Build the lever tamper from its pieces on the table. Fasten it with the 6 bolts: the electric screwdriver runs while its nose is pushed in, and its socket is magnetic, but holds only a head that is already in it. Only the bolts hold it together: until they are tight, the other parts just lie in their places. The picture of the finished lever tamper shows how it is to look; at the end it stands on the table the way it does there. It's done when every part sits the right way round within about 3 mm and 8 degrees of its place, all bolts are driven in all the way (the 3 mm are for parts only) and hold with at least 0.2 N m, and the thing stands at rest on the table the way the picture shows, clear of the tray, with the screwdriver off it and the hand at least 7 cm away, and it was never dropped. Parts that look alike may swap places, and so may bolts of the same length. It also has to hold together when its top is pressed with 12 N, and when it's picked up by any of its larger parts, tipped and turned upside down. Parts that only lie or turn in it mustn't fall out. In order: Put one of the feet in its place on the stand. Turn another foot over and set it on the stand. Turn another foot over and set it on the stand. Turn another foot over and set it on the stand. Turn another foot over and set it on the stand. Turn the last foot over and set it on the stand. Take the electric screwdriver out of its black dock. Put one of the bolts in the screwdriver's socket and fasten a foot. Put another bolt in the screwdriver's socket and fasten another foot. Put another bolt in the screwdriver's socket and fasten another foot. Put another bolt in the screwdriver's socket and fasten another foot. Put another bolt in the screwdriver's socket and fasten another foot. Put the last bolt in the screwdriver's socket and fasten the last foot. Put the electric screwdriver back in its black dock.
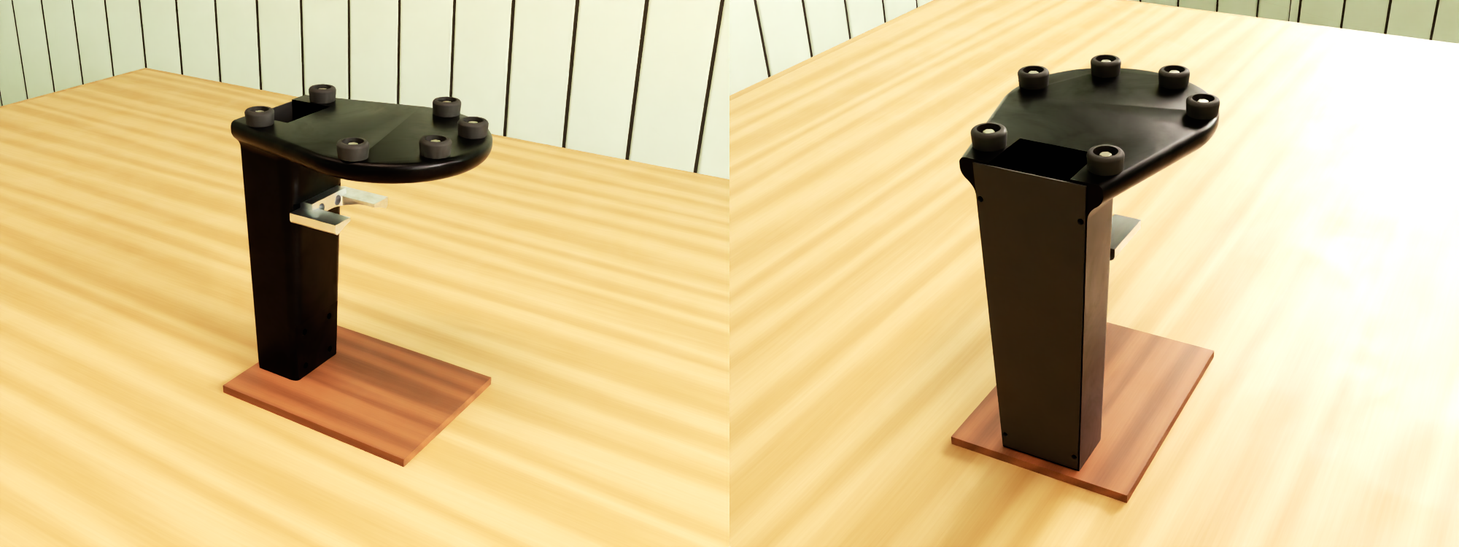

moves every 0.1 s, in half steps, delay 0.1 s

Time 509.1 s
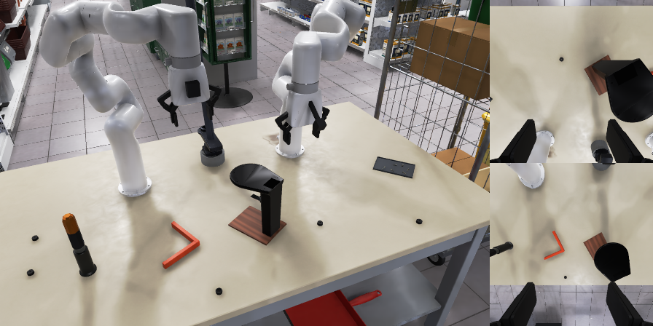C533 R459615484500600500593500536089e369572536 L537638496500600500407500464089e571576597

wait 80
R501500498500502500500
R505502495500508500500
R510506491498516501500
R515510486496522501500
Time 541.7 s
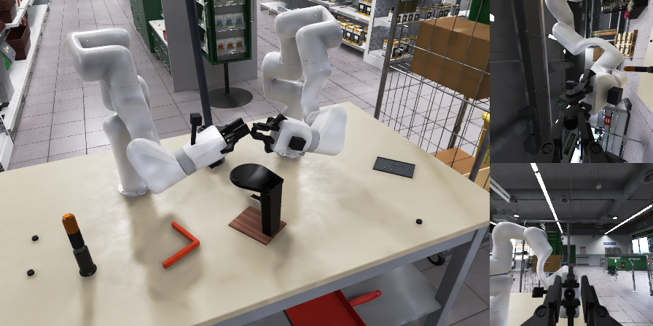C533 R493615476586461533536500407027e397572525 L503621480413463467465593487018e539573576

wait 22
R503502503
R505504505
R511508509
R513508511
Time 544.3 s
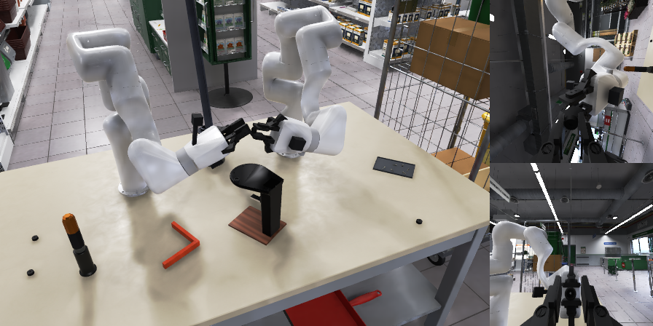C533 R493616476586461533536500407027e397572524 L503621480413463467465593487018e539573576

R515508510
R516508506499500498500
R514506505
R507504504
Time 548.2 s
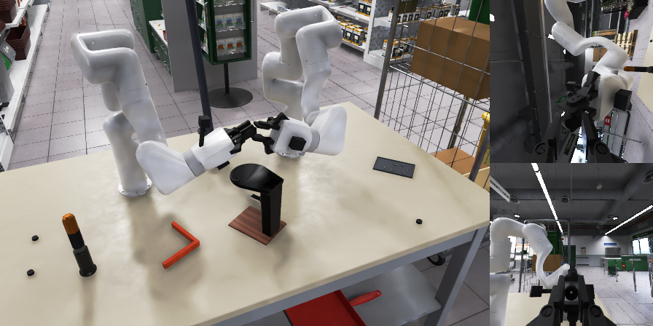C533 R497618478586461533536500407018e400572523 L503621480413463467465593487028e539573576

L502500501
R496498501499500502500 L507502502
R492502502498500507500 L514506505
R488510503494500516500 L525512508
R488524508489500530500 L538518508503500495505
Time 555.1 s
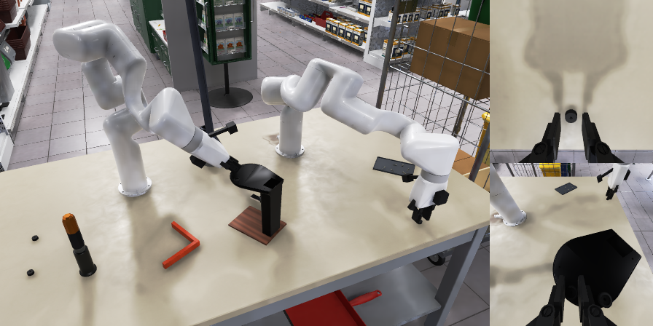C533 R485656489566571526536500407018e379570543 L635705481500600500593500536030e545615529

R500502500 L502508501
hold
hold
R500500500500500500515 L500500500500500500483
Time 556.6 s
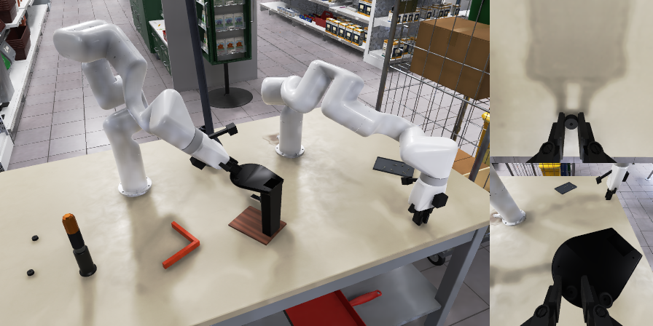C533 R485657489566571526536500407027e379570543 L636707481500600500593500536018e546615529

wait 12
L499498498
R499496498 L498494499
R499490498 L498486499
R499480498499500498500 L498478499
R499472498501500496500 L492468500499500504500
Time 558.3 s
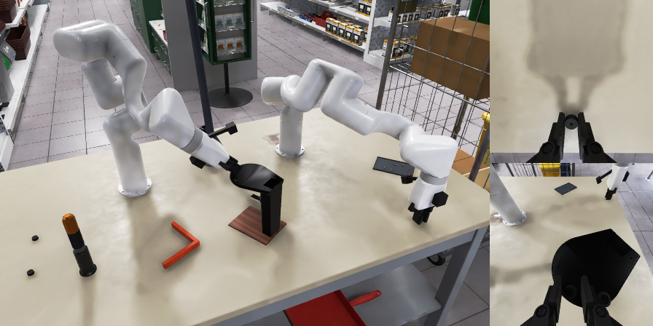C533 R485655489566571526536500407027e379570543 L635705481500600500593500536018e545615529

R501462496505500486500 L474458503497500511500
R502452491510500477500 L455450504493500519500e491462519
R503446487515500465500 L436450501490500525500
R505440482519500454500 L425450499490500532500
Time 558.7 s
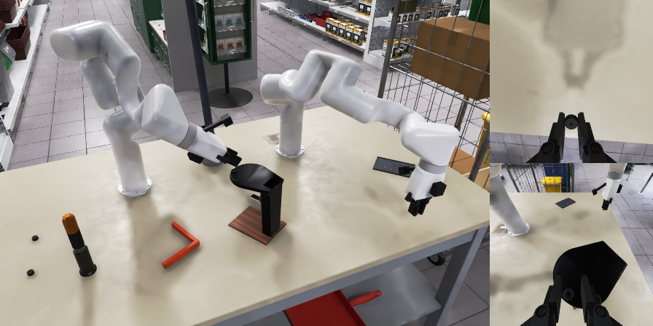C533 R486646487575560529536500407027e376571544 L628696481490599496593511535018e544608532

R508436475522500444500 L418446502487500537500
R509434473523500440500 L412446503486500539500
R506434469523500438500 L409448502486500541500e503458534
R503436472523500440500 L411450501488502539500
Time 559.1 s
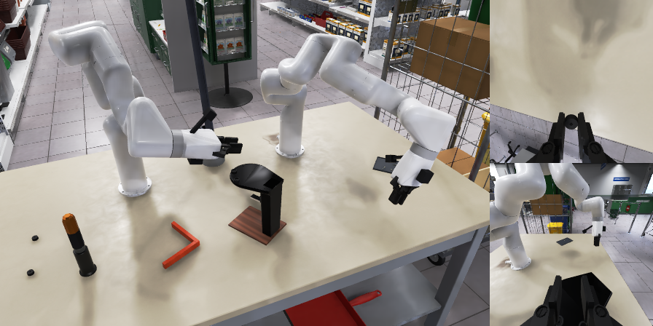C533 R487632482591521535536500407027e377570540 L610684481465593486587538533018e543597540

R503438472524500442500 L405448501486502541500
R506442476520500445500 L405444501486500539500
R509454481517500454500 L405446501486500539500e498468538
R513468488513500463500 L411446499488500539500
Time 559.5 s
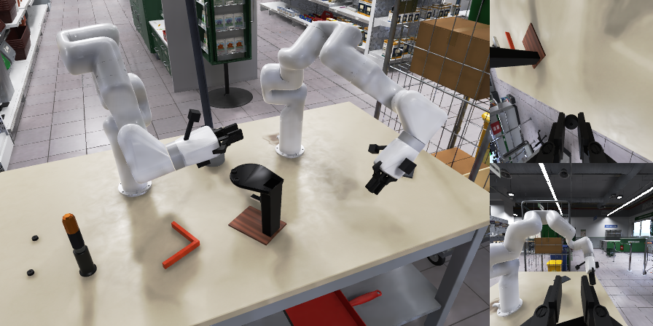C533 R489619477591477535536500407027e388570531 L590672481441577477572564527018e544588549

R517482495510500475500 L411448501486500539500
R517496502507498486500 L409446502484500540500
R513500503 L407448500486502541500
R509504504501500498500 L411444501486500539500e500482531
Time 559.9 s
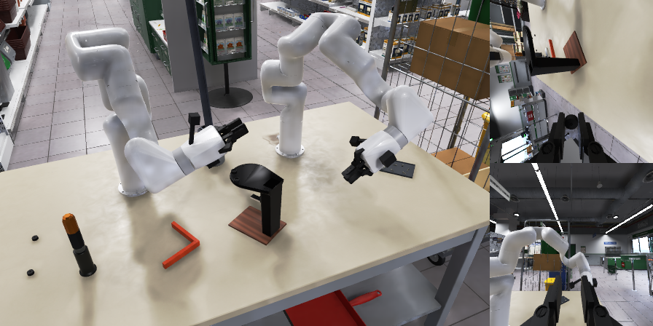C533 R492616476586462533536500407027e397571525 L567659481419551469547586518018e544580559

L416448502485500537500
L420450503485500537500
R500500500 L416448504486500539500
L414446505486500539500
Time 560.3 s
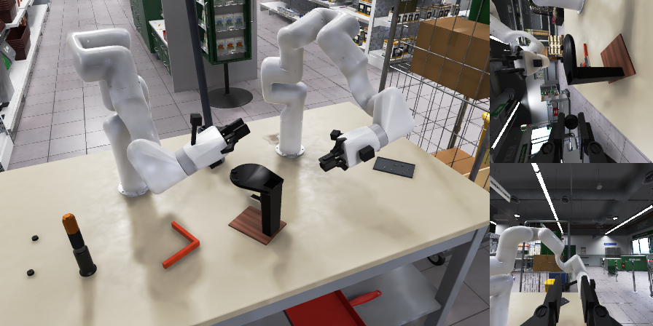C533 R493616476586461533536500407027e397572524 L551649482410526466525596509018e543577565

L412446503486500539500
L412446503487500537500
L412444503485500537500
L410444504485500537500
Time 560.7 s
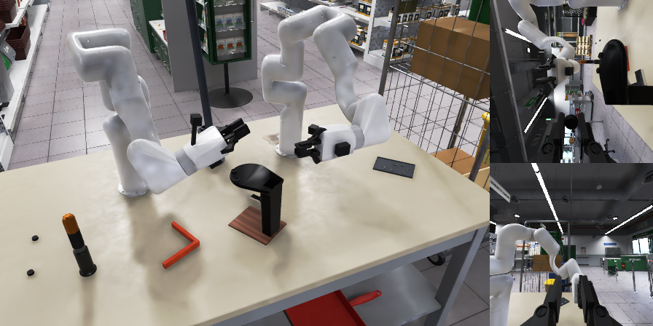C533 R493616476586461533536500407027e397572524 L532637482407496464496600499018e544574572

L416450502487500535500
L425454499488498532500
L424460496491500527500
L437466490493498519500
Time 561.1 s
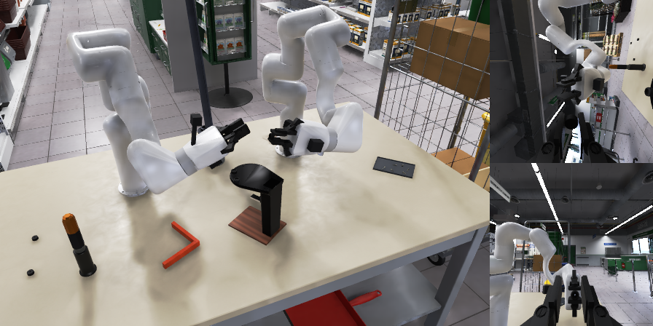C533 R493616476586461533536500407027e397572524 L512625482411468466470595489018e542573575

L450476491495500512500
L467488492
L479492493
L488492495
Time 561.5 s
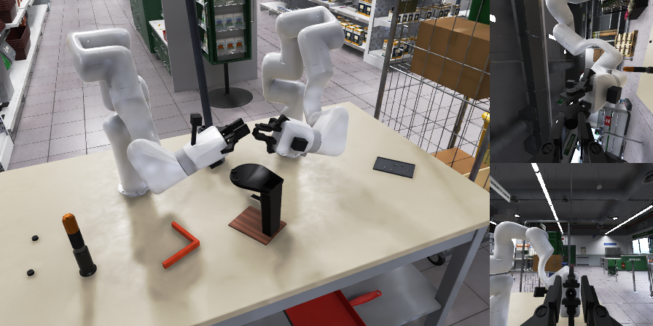C533 R493616476586461533536500407027e397572524 L504622481413462467465593487018e541573576

hold
hold
hold
hold
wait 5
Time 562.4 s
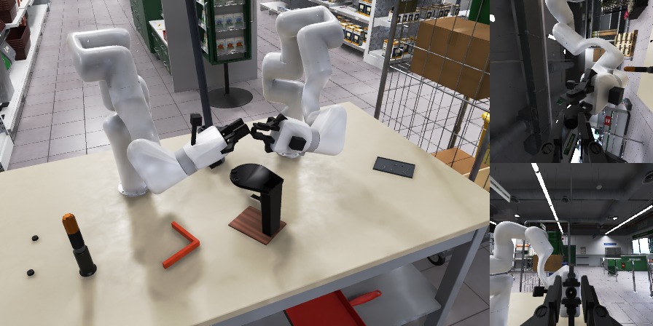C533 R493616476586461533536500407027e397572524 L503621480413463467465593487018e541573577

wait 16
R502500501
R504502501
R509504504
R514508507
R517508508
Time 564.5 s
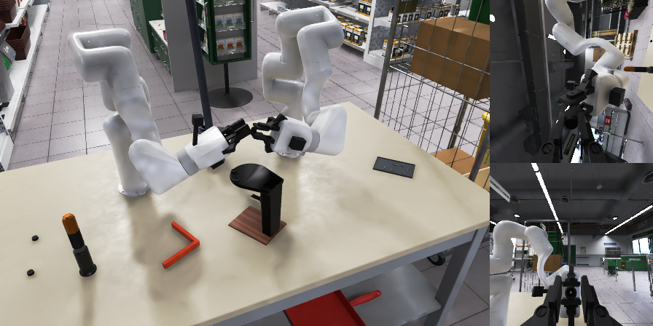C533 R494616477586461533536500407027e398572524 L503621480413463467465593487018e541573577

R516508504
R511506503
hold
R502502501
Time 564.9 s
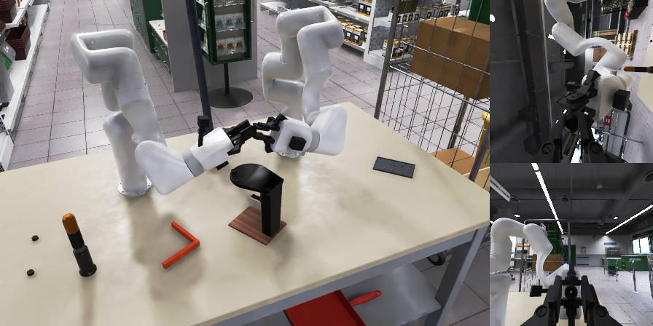C533 R497618478586461533536500407027e400572524 L503621480413463467465593487018e541573577

R500500500500500500486
hold
hold
R500500500
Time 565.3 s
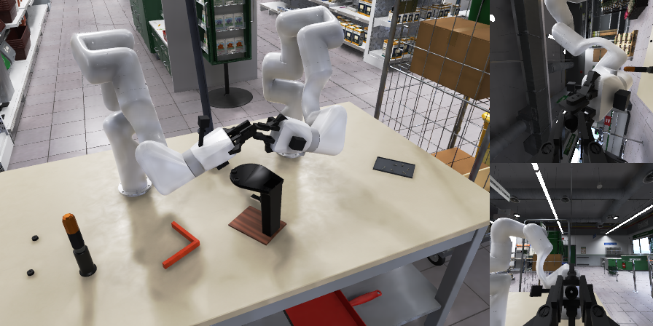C533 R497618478586461533536500407018e400572524 L503621480413463467465593487018e541573577

hold
hold
R500500500500500500494
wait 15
L500500500500500500515
L500500500500500500510
hold
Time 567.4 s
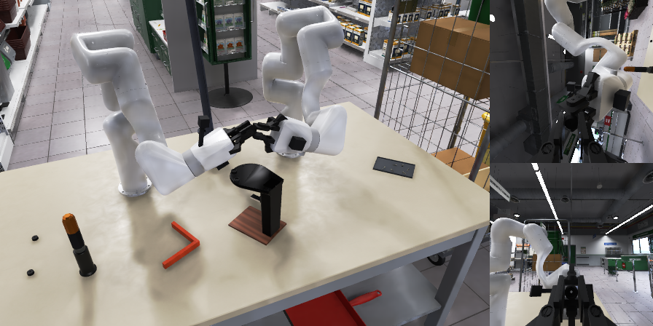C533 R497618478586461533536500407018e400572524 L503621480413463467465593487018e541573577

hold
hold
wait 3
L502502501
R496500499501500502500 L507504502
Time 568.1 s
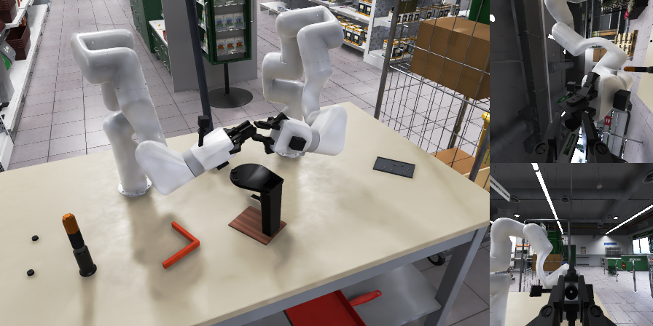C533 R497618478586461533536500407018e400572524 L503621480413463467465593487028e541573577

R495504503498500509500 L516506504
R494514508493500519500 L523508508499498498500
R495526518487500530500 L534510511494496491500
R494536524484500542500 L548508516485494483500
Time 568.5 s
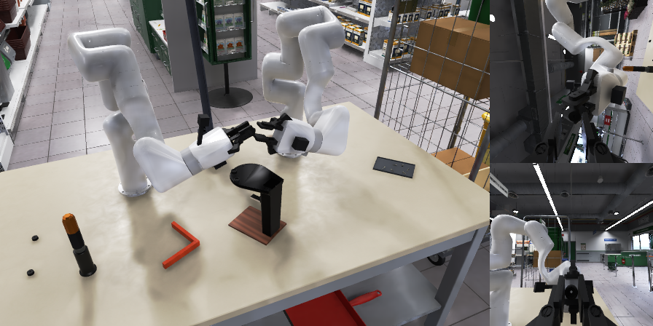C533 R496620479589470534536500407018e394571527 L507623482413464466467593486028e542573577

R497546534481500553500 L555506520478492473500
R494554541477500562500e417498552 L558506522474488464500
R494554541474500563500 L558506522466490457500
R493554535475500563500 L562506523460490451500
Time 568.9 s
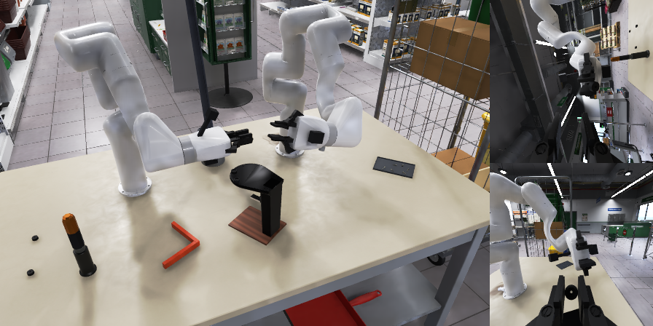C533 R495631487592512537537501407018e379570537 L519624486409477465489594467028e547571585

R495556536477500560500 L560506523461494448500
R495552535476502558500 L562504521461496448500e525498555
R494550531479502551500 L562504521459500449500
R494546522482500542500 L565502524459504447500
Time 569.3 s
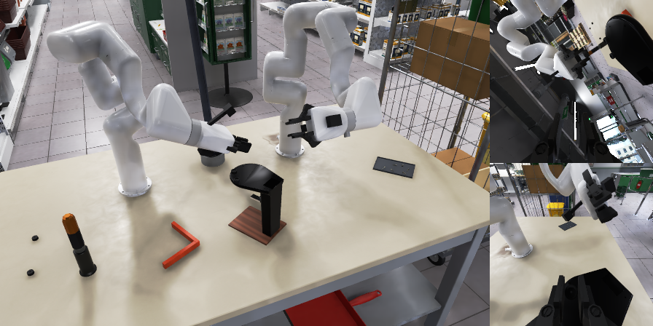C533 R493643495578555530536500407018e374571543 L532626491407501464524577440028e552570597

R495540514489500528500 L565502524461508448500
R498532509493500514500 L566504523462510450500
R497526505498500507500 L562508523464514452500
R499516502 L566506523462518450500e508504521
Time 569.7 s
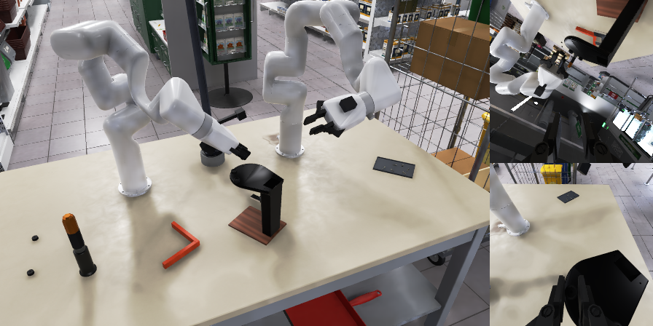C533 R493650497567570525536499407018e376571544 L544626496409522465541547422028e553571603

R501506502 L562506523465520454500
L551504519473518462500
L537502515480514470500
R500500500 L525500510488510478500
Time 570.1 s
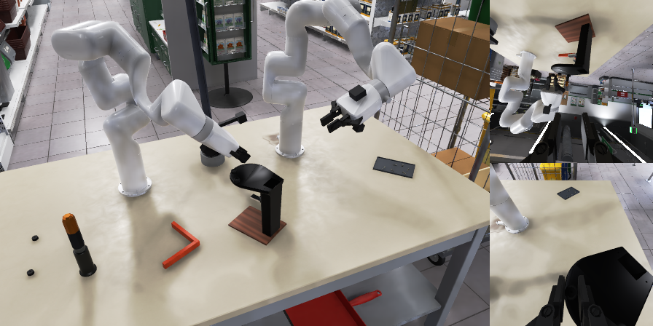C533 R492652498566571525536500407018e376571543 L558628501416543468540510409028e554571606

L514500505494506487500
hold
hold
hold
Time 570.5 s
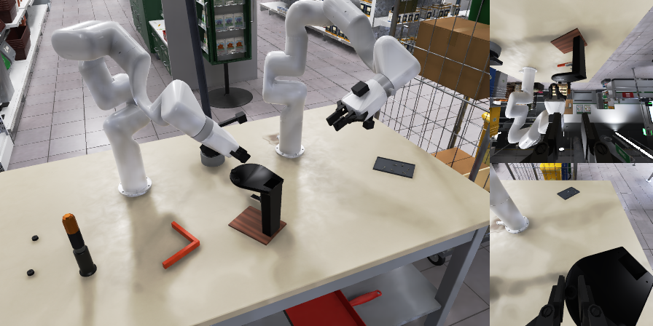C533 R492652498566571525536500407018e376571543 L562628502419550469536500407028e555571607

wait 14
R500502500
R500506500
R498512501
R498516501
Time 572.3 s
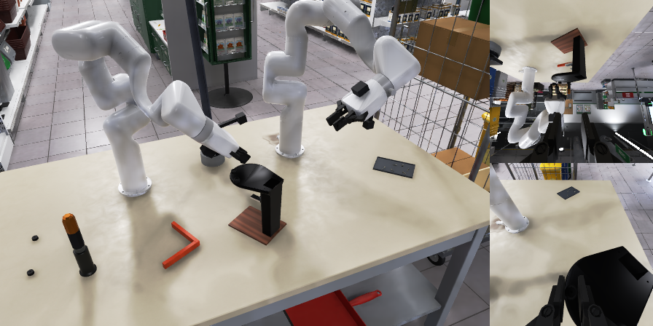C533 R492653498566571525536500407018e377570543 L562628502419550469536500407028e555571607

R500516500
R501512498
R499508498
R500506500
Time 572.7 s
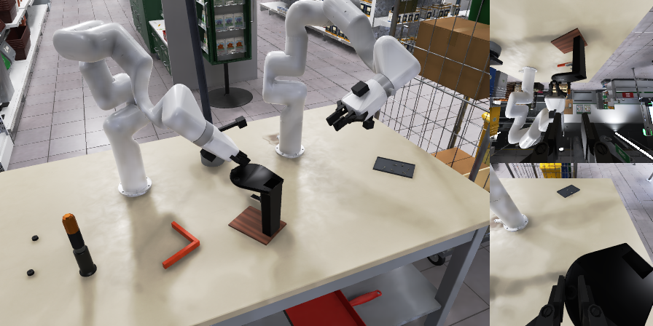C533 R492656497566571525536500407018e378570542 L562628502419550469536500407028e555571607

hold
R501502502500500500514
R500502500500500500509
hold
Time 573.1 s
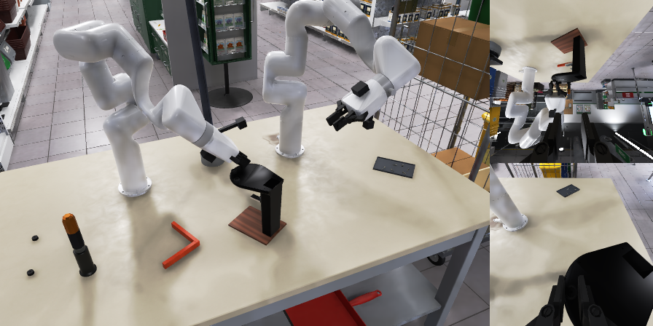C533 R492656497566571525536500407018e378570542 L562628502419550469536500407028e555571607

hold
hold
hold
hold
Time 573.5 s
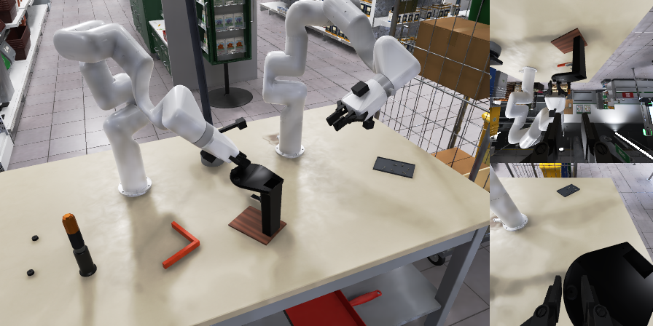C533 R492657497566571525536500407027e379570542 L562628502419550469536500407028e555571607

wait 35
R500496500
R500490500
R498484501
R496478499
R486474495503502503500
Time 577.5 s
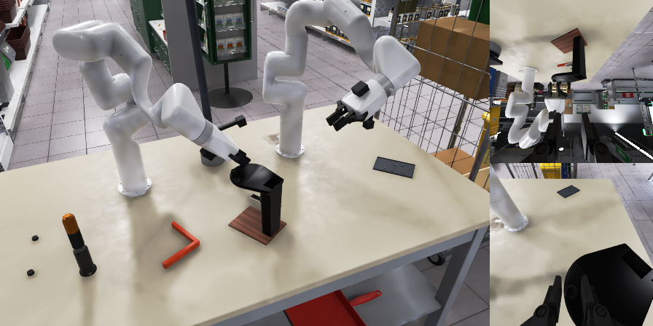C533 R492654498566571525536500407027e378570542 L562628502419550469536500407028e555571607

R471472485504506507500
R450472476506510509503
R430478469508512512500
R414488465510516516500
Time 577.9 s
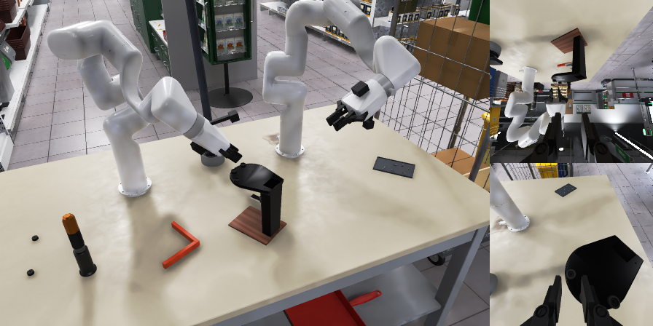C533 R484648494564573524531505405027e372572547 L562628502419550469536500407028e555571607

R411492468511518518500
R408494467511518518500
R413494468510516516500
R410496466511518518500
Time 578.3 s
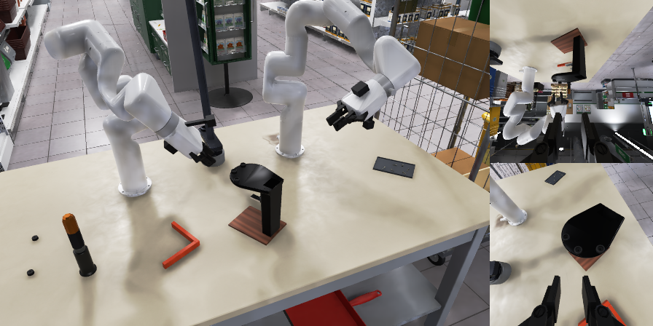C533 R462646486557579521515516402030e365575556 L562628502419550469536500407028e555571607

R408498465509518518500
R405500462509520518500
R403500462509520518500
R403500462509520518500
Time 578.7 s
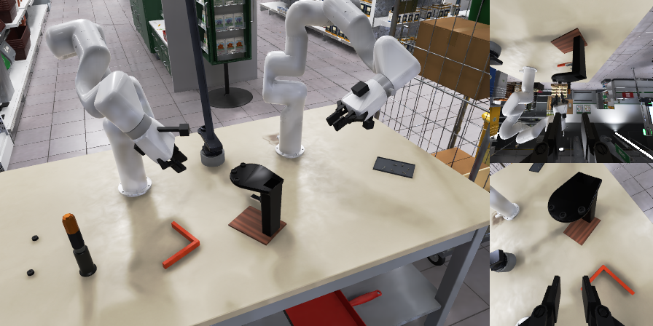C533 R444646479551584519499522403030e365576561 L562628502419550469536500407028e555571607

R401502463507522519500
R401502463507522517500
R405500463506520515500
R407502461507520517500
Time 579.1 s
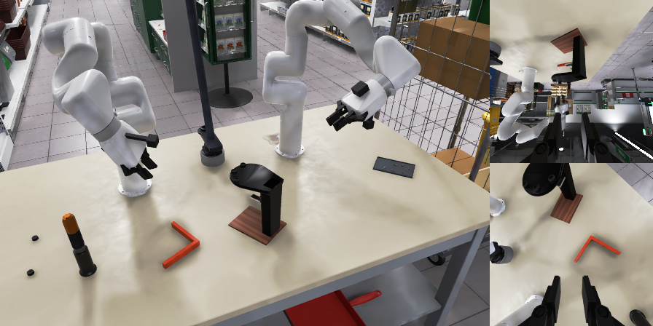C533 R423646471543589516480526406030e368577563 L562628502419550469536500407028e555571607

R404500460507520517500
R402500460507522517500
R402498460505524517500
R410500464504522515500
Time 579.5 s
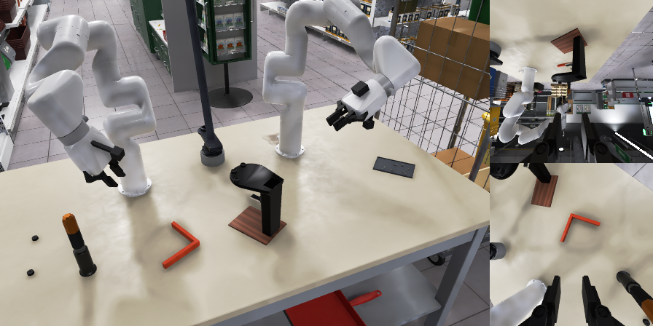C533 R399646461534593513460527412030e373574559 L562628502419550469536500407028e555571607

R407500461502522516500
R411504462502520516500
R407506463502522516500
R410514466502524514500
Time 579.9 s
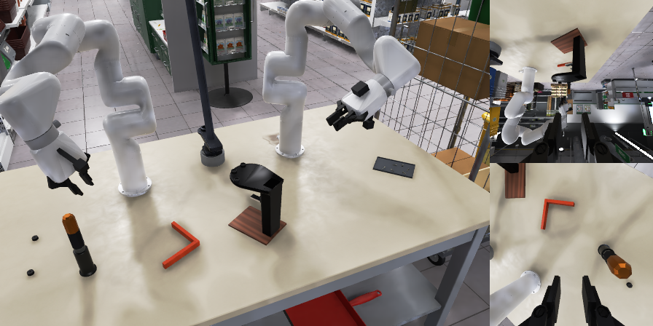C533 R379647453526596510443523421030e376572552 L562628502419550469536500407028e555571607

R416526465502524514500
R421544468502524514500
R426558470500524515500
R433568475498524515500
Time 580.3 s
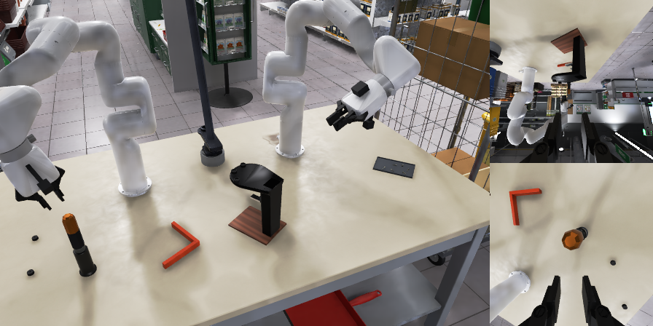C533 R363654447519598508429519432030e379570544 L562628502419550469536500407028e555571607

R444576478497524513500
R447580479497524513500
R444582478497524513500
R444584478495524514500
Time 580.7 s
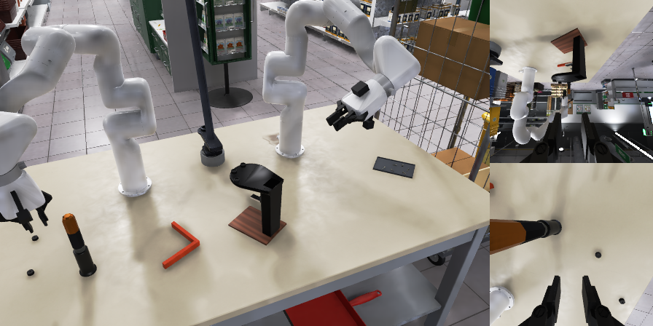C533 R348672441509599504415510448030e382570529 L562628502419550469536500407028e555571607

R444584478495524514500
R453584478495520512500
R462578481496516509500
R476564488495510505500
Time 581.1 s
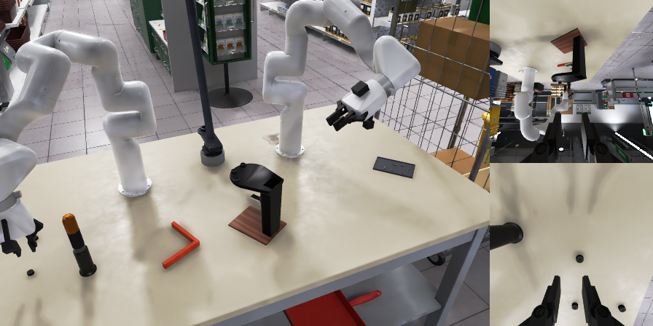C533 R338688437502600502408503461030e383573517 L562628502419550469536500407028e555571607

R492550492497504503500
R496538499
R502522499498500501500
R502514499
